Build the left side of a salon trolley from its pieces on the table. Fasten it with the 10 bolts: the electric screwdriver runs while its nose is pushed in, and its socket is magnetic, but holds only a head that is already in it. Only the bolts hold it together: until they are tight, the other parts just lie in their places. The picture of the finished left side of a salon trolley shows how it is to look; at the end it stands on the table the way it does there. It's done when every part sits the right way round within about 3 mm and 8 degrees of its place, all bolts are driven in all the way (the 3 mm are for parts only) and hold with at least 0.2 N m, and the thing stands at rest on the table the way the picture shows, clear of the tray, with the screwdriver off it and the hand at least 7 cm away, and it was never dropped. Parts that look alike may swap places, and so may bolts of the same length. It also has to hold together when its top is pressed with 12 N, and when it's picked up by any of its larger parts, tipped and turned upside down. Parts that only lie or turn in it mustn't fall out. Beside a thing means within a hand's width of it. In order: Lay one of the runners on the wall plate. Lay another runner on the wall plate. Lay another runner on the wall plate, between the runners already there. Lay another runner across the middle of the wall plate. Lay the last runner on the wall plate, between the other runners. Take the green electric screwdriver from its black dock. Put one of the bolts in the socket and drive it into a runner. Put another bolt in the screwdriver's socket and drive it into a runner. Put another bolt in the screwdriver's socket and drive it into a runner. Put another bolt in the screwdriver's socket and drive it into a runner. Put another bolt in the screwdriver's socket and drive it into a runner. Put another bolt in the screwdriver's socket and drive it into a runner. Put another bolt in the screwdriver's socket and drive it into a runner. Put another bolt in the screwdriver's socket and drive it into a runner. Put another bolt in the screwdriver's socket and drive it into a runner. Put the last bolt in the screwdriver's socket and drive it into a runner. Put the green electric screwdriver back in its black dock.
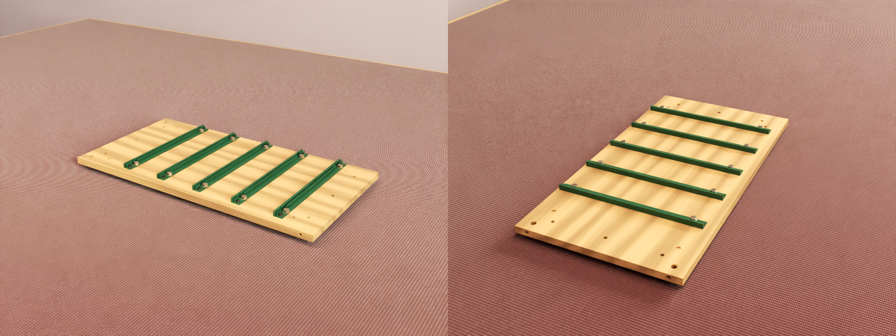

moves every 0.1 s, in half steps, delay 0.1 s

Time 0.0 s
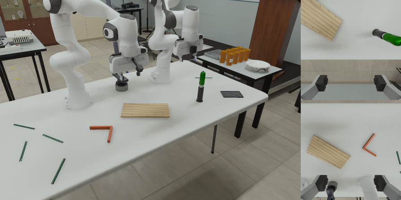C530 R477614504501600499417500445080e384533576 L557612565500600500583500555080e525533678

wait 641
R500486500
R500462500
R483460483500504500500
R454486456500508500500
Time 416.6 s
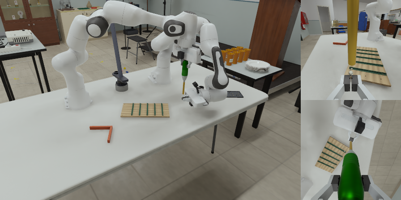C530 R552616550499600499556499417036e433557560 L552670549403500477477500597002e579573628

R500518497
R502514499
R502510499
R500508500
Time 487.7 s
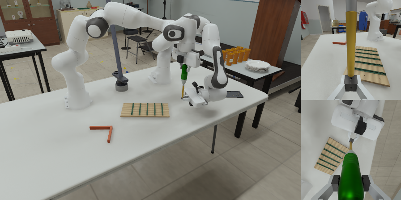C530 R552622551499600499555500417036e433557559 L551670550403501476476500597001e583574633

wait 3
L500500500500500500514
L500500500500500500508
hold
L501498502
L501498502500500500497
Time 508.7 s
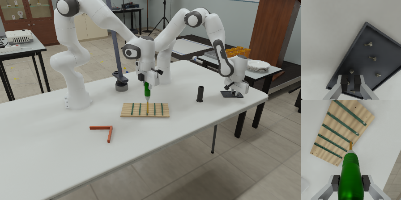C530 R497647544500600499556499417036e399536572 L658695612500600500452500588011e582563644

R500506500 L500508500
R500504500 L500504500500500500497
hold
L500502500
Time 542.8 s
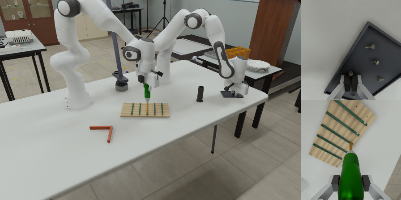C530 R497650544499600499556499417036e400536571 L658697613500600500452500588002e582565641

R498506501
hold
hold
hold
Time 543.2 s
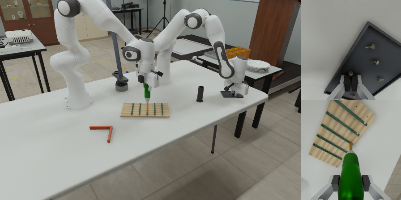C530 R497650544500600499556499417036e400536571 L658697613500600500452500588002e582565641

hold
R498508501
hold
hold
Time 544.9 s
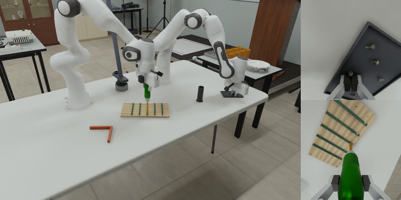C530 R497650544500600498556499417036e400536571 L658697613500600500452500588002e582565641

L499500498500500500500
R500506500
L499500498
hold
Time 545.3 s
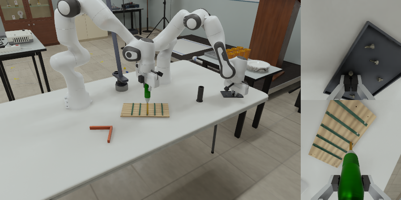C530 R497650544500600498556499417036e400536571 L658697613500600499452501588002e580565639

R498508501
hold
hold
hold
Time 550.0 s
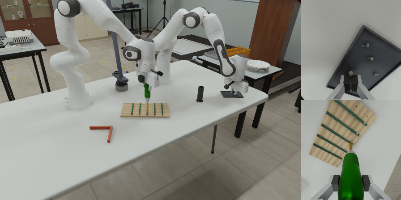C530 R498649544498600498556499417036e401537571 L657692612498600499452500588002e578562640

R547508530484500527500 L444462411491506539500
R549512529487500525500 L439474402490506540500
R549514526490498525500 L434484399487506540500
R549516526488498523500e579546490 L432488403486506541500
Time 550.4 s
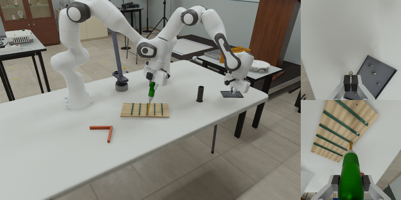C530 R506650549478596486555500417036e414542565 L646684595474596494456494590002e576560641

R548520528487500525500 L424488412486506541500
R544512526489500520500 L419488422484506540500
R530488519495500510500 L412486428484506540500
R522456510500500497500 L406486434486506539500
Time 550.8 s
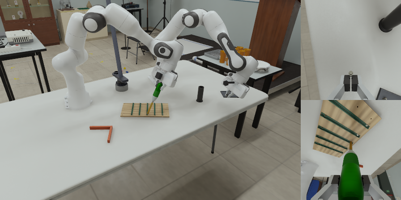C530 R515654554459588476555503416036e430553564 L630681577448584487463491592002e579564638

R528428499505500488500 L401486438484504540500
R543416495510500484500 L398486437484504540500
R556412488511500480500 L396488444486504541500
R562420486513500478500 L397486451484504540500
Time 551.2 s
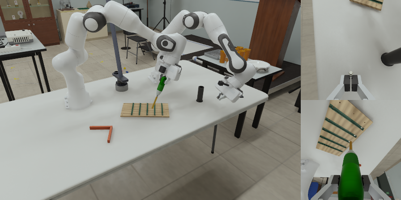C530 R522641555465591479555502417036e428551565 L610678564427566482469491595002e580567636

R570424487513500475500 L399484460484502540500
R576428484515502474500 L396482466484502540500
R577428489515500474500 L392482469484502540500
R575434488513500475500 L388484475483502538500
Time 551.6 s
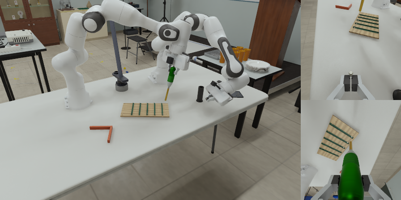C530 R536625552481598489555501417036e428552563 L589675555412541479473493596002e581570634

R569446494512500477500 L388484483483502538500
R557464490510500481500 L394484491485500537500
R537492494505500488500 L410486493488500535500
R520516496503500495500 L424490494489500528500
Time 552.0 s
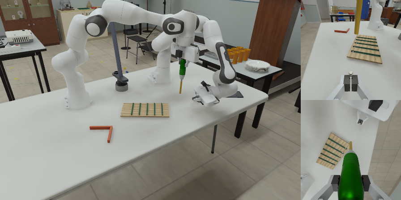C530 R550614550497600497556499417036e432556560 L566671551404514477476498597002e582572633

L440492491493500517500
L455496491
L476498494500500503500
hold
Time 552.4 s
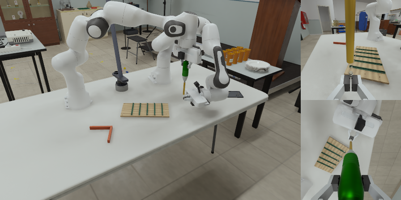C530 R553616550500600499556499417036e434558559 L553670550403500476476500597002e582574631

R500500500
hold
hold
hold
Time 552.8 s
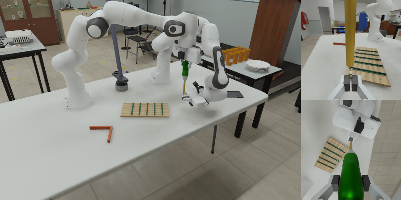C530 R553616550500600499556499417036e434558559 L552670550403500476476499597002e582574631

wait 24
R500500500
R498508501
R498514501
R500516500
R500512500 L500498500
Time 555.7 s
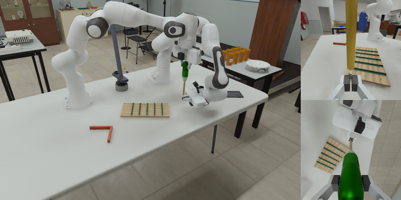C530 R553618550500600499556499417036e434557559 L552670550403500476476499597002e582574631

R500510500
R500506500
R500508500 L500500500500500500508
R498512501
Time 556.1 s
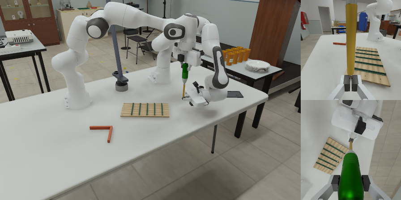C530 R553620550500600499556499417036e434558559 L552670550403500476476499597002e582574631

R497518500
R497520500
R499518498
R500510500 L499494498498500501508
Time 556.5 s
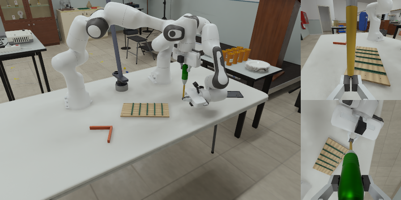C530 R552622550500600499556499417036e434558559 L552670550403500476476499597003e582574631

R501496502
R500488500 L500494500
R498490501
R496494501
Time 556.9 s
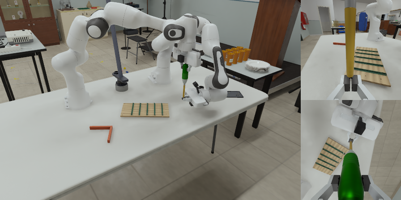C530 R553621550500600499556499417036e434558559 L552669550403499476476500597002e582574631

R494498500
R497500500
R499506498
R500510500
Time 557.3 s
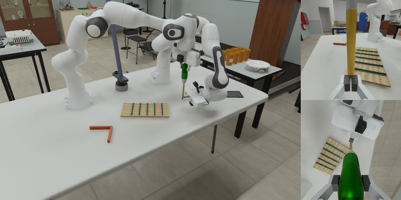C530 R552621550500600499556499417036e433557559 L552669550403499476476500597002e582574631

R497516500
R497520500
hold
R500508500
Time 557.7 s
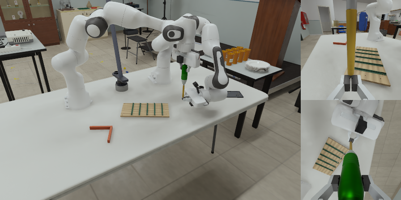C530 R552623550500600499556499417036e433557559 L552670550403500476476500597003e582574631

R500496500
R500492500
hold
hold
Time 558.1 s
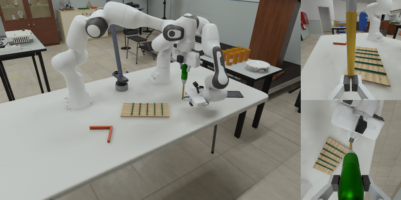C530 R552622550500600499556499417036e433557559 L552669550403500476476500597002e582574631

hold
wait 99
L500500500500500500514
L500500500500500500506
hold
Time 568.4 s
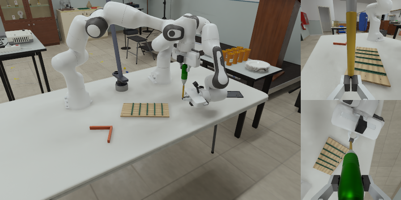C530 R552622550500600499556499417036e433557559 L552670550403500476476500597002e582574631

hold
L500500500500500500497
hold
hold
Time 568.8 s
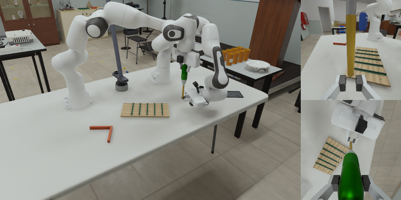C530 R552622550499600499556499417036e433557559 L552669550403500476476500597015e582574631

L500500500500500500497
L500500500500500500497
L500500500500500500497
hold
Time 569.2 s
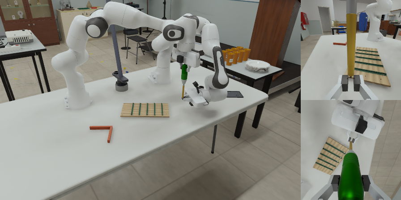C530 R552622550500600499556499417036e433557559 L552669550403500476476500597009e582574631

R494486500 L517504504499500496500
R482474500 L540510510496500493500
R453476498 L572516509490500479500
R427496495 L588518504481502466504
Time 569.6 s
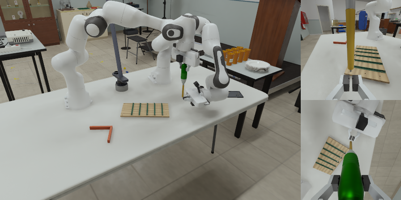C530 R550620550500600499556499417036e431555559 L556670550403502476476502597005e582574632

R407514490 L598512497475506456500
R403520492 L608516502475508453500
R404524490 L609514509477510452500
R404528487 L607514516477512452500
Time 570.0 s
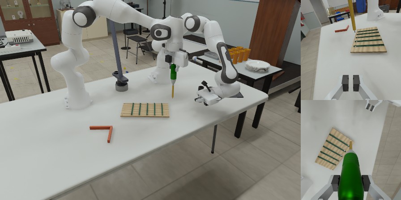C530 R533622549500600499556499417036e417544563 L576674551406525477483523596007e583573634

R406528486500502500500 L605512523477514452500
R407528488 L603512530478516453500
R406528492 L603510540479518452500
R401528496 L601508550482522452500
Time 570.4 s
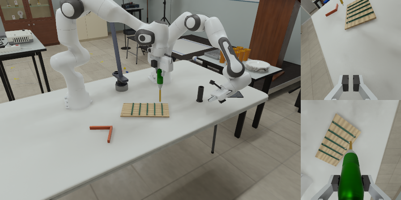C530 R516627546501600499555498417036e403537570 L595676555415548479501540592007e583571636

R404528496 L595508561484524453500
R410530491 L587508567486526454500
R427534489 L583508574486528454500
R442540492 L577508576489530454500
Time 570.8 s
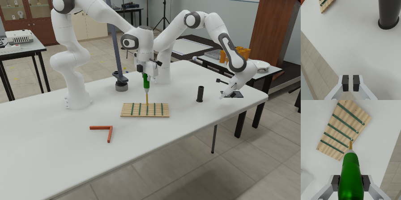C530 R493635545501600499555498417036e390534579 L618679568435574484534547581007e582566640

R465542496 L573512582492530454500
R485538497 L569514586493532456500
R496524498 L563516594496534456500
R500510500 L553516595499534456500
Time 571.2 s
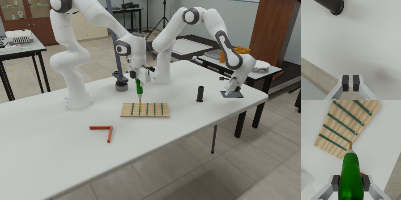C530 R485644544500600499555499417036e389534580 L634681584458590490564537567007e579560645

L543516595500534457500
R500498500 L535520599503534458500
L529530586505532464500
L525542563506526471500
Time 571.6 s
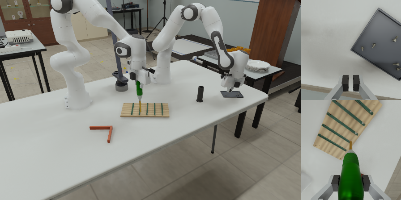C530 R485645544500600499555499417036e389534580 L644684604486599496587515547007e576555649

L517548538504516480500
L506546516
L501532504
hold
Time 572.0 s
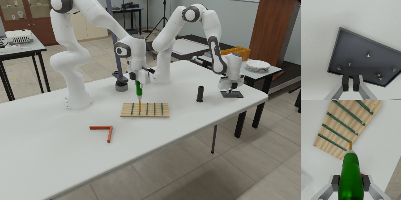C530 R485645544500600499555499417036e389534580 L648692613500600499594500535007e579557649

L500500500500500500500
hold
R501498502
hold
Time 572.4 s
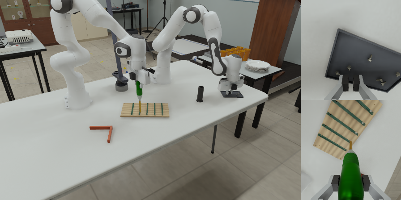C530 R485645544500600499555499417036e389534580 L648694613500600500594500535007e579558648

hold
hold
hold
hold
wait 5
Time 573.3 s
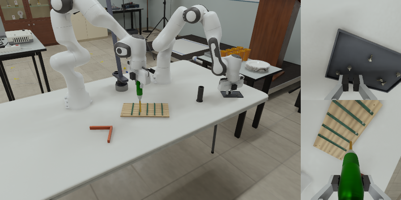C530 R485645544500600499555499417036e389534580 L648694613500600500594500535007e579558648

hold
hold
hold
hold
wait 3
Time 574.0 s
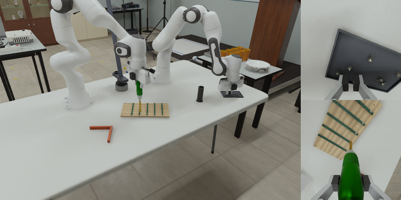C530 R485645544500600499555499417036e389534580 L648694613500600500594500535007e579558648

hold
hold
hold
hold
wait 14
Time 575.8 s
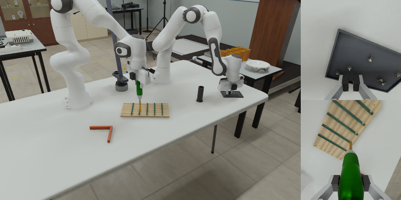C530 R485645544500600499555499417036e389534580 L648694613500600500594500535007e579558648

hold
hold
hold
hold
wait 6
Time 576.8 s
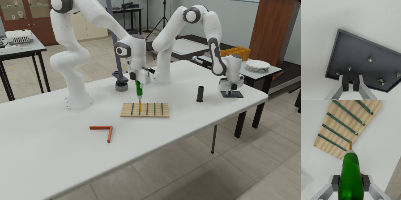C530 R485645544500600499555499417036e389534580 L648694613500600500594500535007e579558648

hold
hold
hold
hold
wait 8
